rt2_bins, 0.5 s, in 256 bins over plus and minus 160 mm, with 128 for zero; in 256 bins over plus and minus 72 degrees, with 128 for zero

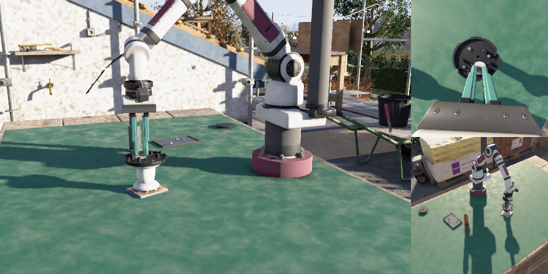R 411 16 101, 1 -1 -100, 98 -18 1, 12. Camera 615 1044 391, -33 -91 -24, -94 34 -1

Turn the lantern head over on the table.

0 124 124 144 127 128 126 216
